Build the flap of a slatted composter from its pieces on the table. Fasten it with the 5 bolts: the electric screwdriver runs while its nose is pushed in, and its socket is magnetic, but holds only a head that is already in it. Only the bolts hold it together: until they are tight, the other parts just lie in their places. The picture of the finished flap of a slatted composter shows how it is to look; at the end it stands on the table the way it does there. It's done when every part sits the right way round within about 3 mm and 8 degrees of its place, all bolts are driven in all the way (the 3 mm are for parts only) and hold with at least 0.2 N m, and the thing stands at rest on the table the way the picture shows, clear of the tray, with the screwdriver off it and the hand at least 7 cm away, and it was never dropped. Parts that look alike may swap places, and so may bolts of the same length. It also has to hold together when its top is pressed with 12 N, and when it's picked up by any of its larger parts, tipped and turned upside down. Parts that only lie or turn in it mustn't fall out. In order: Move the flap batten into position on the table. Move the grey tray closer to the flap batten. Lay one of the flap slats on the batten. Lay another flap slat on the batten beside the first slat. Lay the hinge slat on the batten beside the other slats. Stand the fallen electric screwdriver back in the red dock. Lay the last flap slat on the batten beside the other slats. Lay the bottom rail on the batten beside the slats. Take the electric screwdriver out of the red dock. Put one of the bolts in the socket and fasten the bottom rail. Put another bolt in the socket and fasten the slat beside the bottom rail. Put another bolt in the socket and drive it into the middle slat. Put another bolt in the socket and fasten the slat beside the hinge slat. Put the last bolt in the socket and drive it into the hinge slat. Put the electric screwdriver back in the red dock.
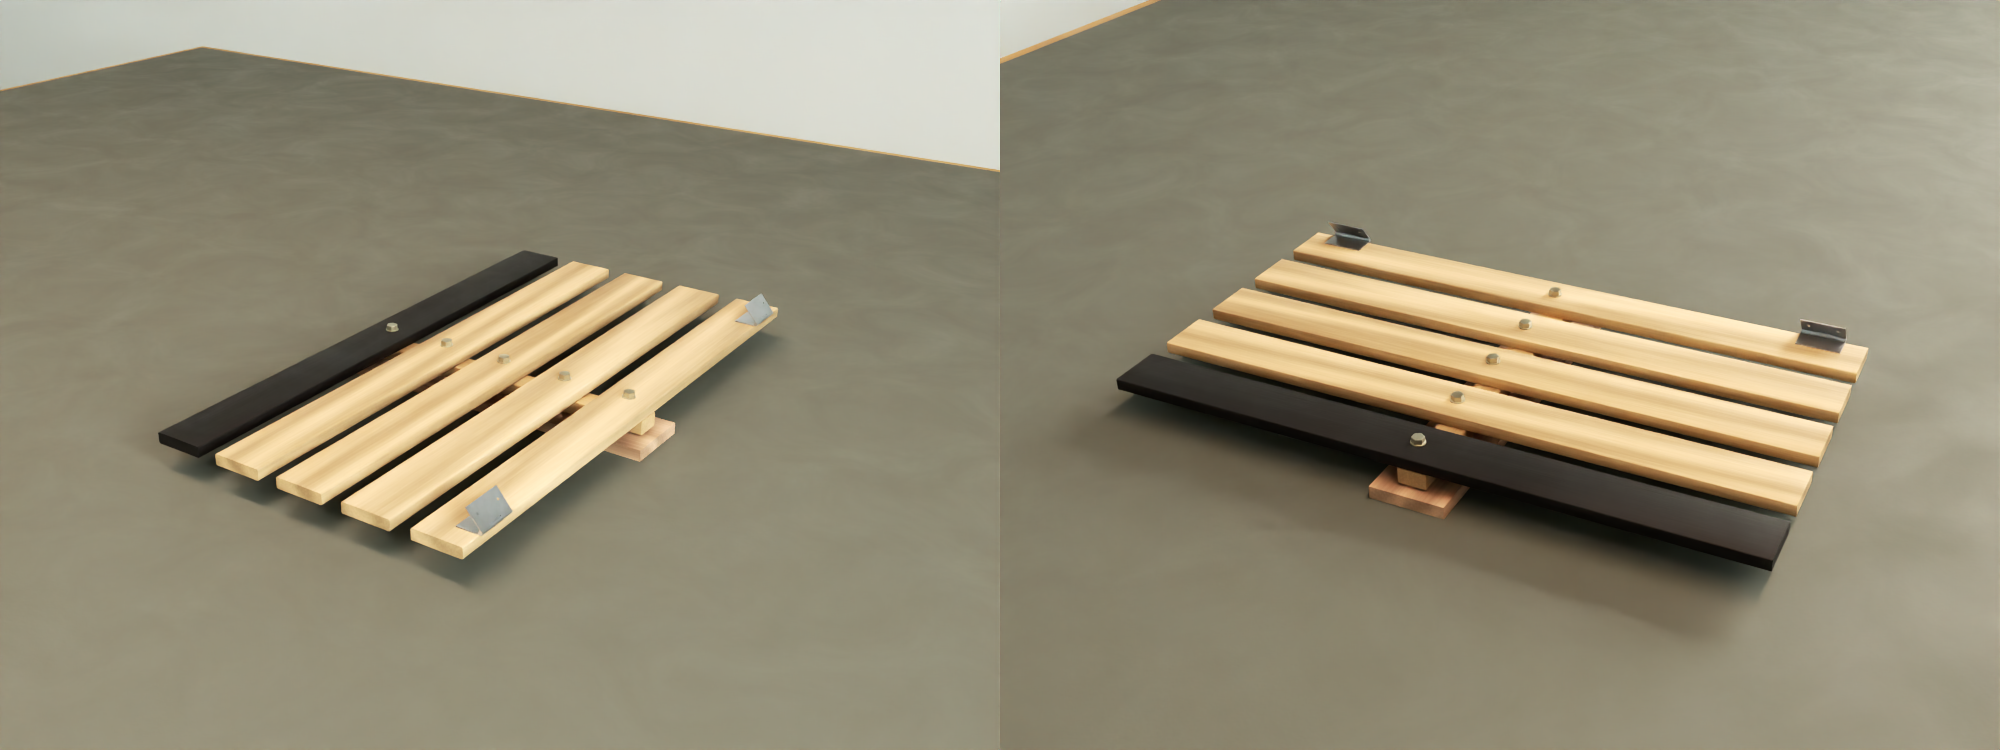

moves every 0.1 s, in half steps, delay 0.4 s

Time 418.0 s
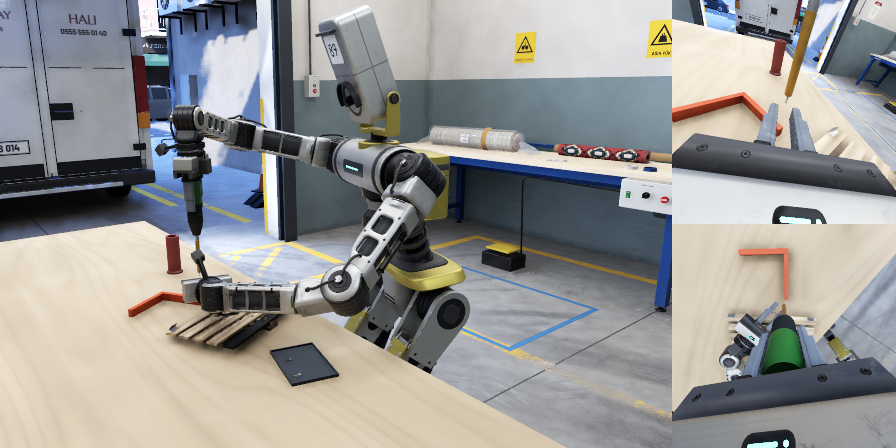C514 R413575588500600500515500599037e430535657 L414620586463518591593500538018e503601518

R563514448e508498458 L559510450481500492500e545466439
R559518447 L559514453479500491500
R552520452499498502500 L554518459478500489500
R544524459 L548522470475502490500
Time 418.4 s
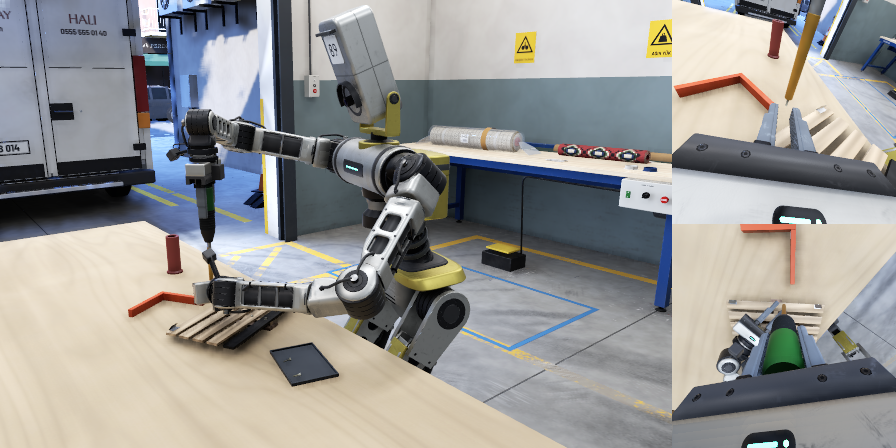C514 R423577579500600500515500599037e430536651 L423622577464530589593500537018e510598509

R535524469 L536524481476502491500
R527520476 L522520489484500492500
R517512485 L511514496491500495500
R508504494 L504506498
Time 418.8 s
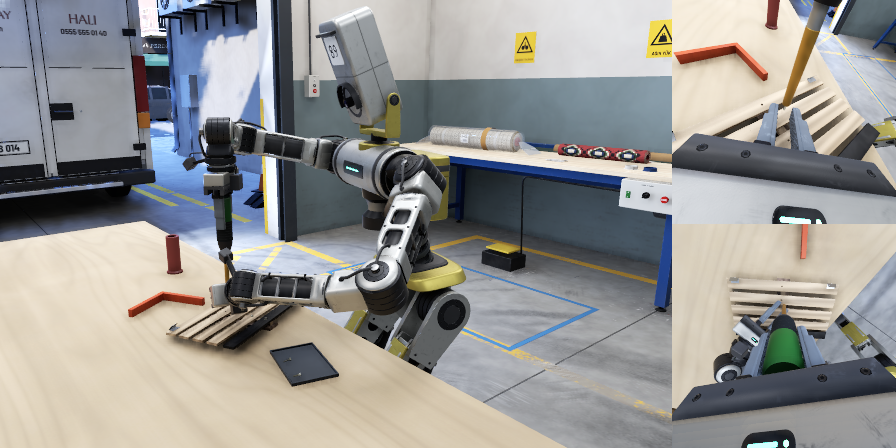C514 R435581568500600500514500599037e432537641 L435625568466546582593500538018e519591497

hold
hold
hold
hold
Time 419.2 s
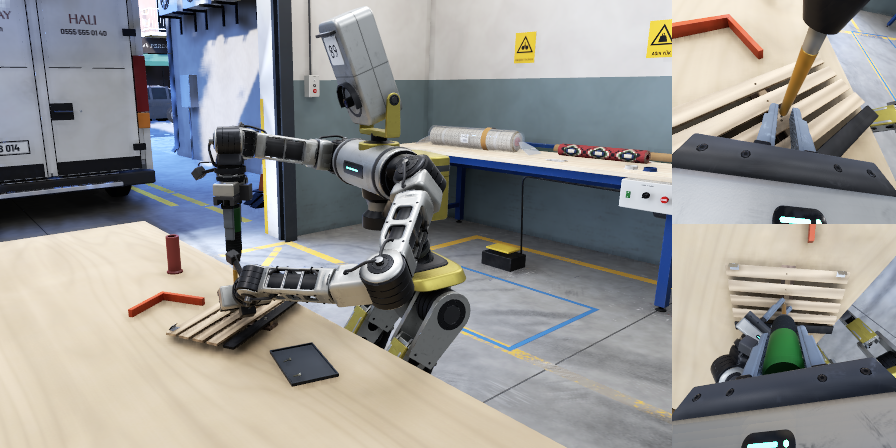C514 R440586564500600500514501599037e433539636 L440629566469556577593500538018e521587494

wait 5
R500498500
hold
hold
hold
hold
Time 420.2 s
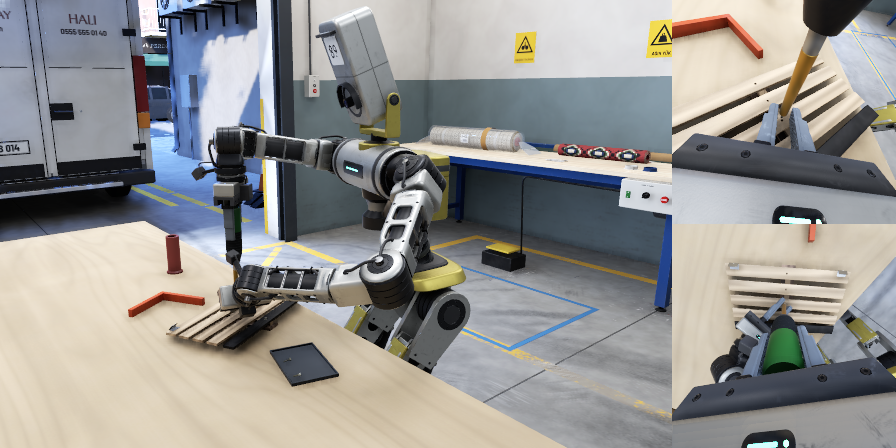C514 R440586564500600499514501599037e433539636 L440629566469556577593500537018e521587494

hold
hold
hold
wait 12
R502496501
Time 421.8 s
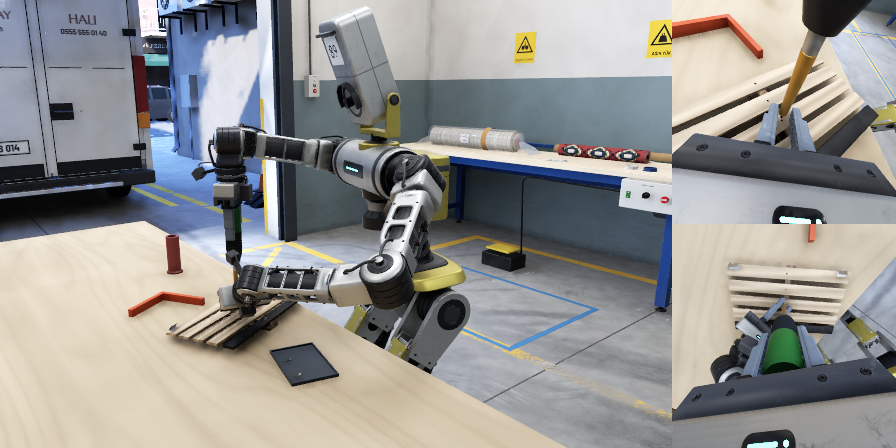C514 R440586564500600499514501599037e433539636 L440629566469556577593500537018e521587494

hold
hold
hold
hold
hold
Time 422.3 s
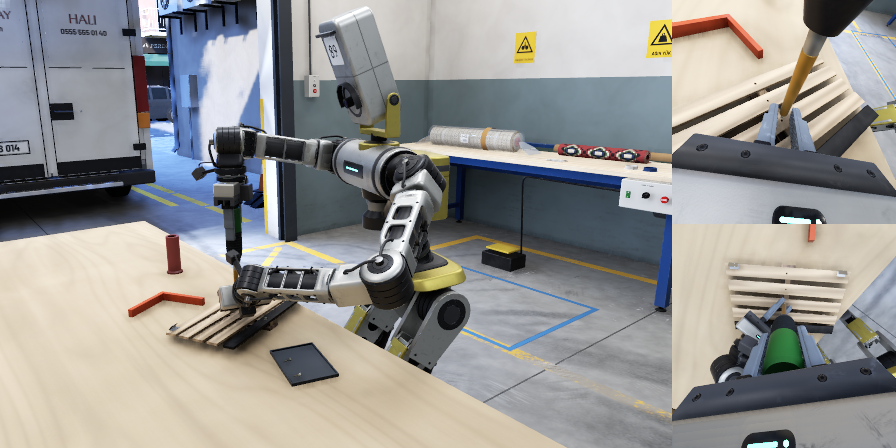C514 R440586564500600499514501599037e433539636 L440629566469556577593500537018e521587494

hold
hold
hold
hold
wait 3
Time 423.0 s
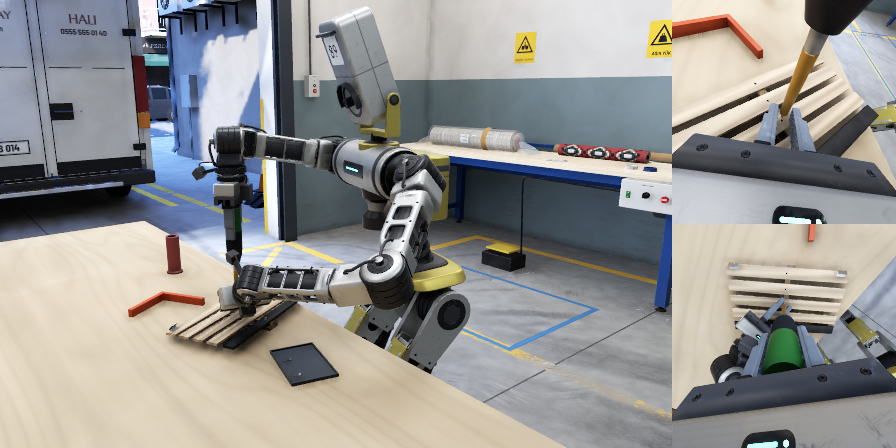C514 R440585564500600499514501599037e433539636 L440629566469556577593500537018e521587494

hold
hold
hold
hold
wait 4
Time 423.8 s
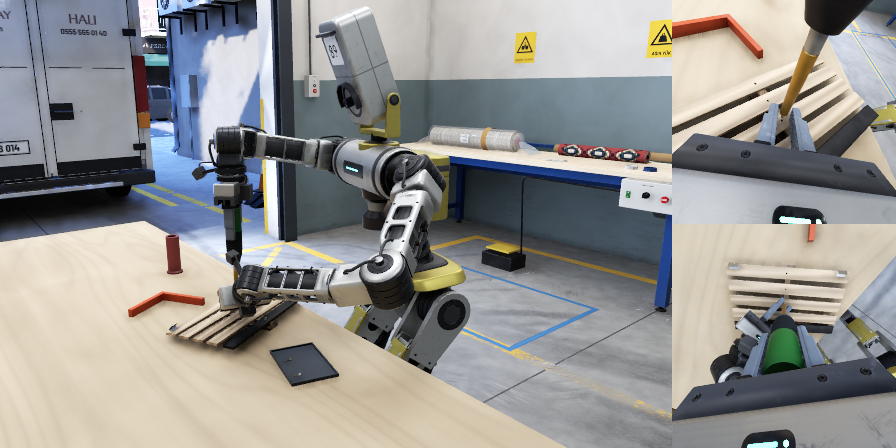C514 R440585564500600499514501599037e433539636 L440629566469556577593500537018e521587494

hold
hold
hold
hold
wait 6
